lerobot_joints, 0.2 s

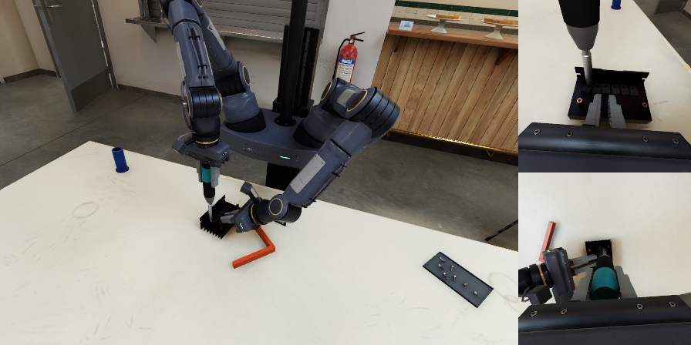R joints -10 41 11 95 -32 56 50, 477 -89 946, -1 0 -100, -18 -98 0, 33. L joints 8 71 12 90 39 37 43, 453 -45 796, -14 -81 -57, -98 18 -1, 11. Torso joints 542. Base. Camera 1037 223 1420, -78 -24 -57, -33 94 6
{"right_j1.pos": -9.9, "right_j2.pos": 41.0, "right_j3.pos": 10.8, "right_j4.pos": 95.2, "right_j5.pos": -32.0, "right_j6.pos": 56.1, "right_j7.pos": 50.0, "right_grip.pos": 30, "left_j1.pos": 8.2, "left_j2.pos": 71.4, "left_j3.pos": 12.0, "left_j4.pos": 89.9, "left_j5.pos": 38.7, "left_j6.pos": 37.1, "left_j7.pos": 43.3, "left_grip.pos": 10, "t1.pos": 541.7, "forward.pos": 0.0, "left.pos": 0.0, "turn_left.pos": 0.0}

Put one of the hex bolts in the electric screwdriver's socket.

{"right_j1.pos": -10.0, "right_j2.pos": 41.3, "right_j3.pos": 10.5, "right_j4.pos": 95.7, "right_j5.pos": -32.6, "right_j6.pos": 54.9, "right_j7.pos": 50.6, "right_grip.pos": 21, "left_j1.pos": 8.1, "left_j2.pos": 71.4, "left_j3.pos": 11.9, "left_j4.pos": 89.9, "left_j5.pos": 38.6, "left_j6.pos": 36.9, "left_j7.pos": 43.4, "left_grip.pos": 10, "t1.pos": 541.1, "forward.pos": 0.0, "left.pos": 0.1, "turn_left.pos": 0.0}
